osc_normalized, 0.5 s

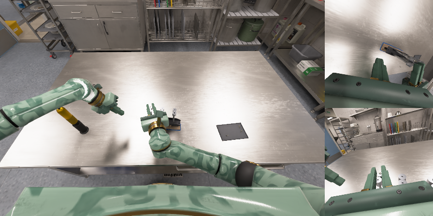R 470 56 939, 95 25 -19, 25 -97 2, 14. L 460 203 902, 5 -50 -86, 9 -86 50, 0. Base. Head 0 55. Camera 117 0 1431, 57 0 -82, 0 -100 0

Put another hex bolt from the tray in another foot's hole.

[-0.174, -0.267, 0.193, -0.340, 0.175, 0.086, 0.74, 0.000, 0.000, 0.000, 0.000, 0.000, 0.000, 0.99, 0.000, 0.000, 0.000, 0.000, 0.000]
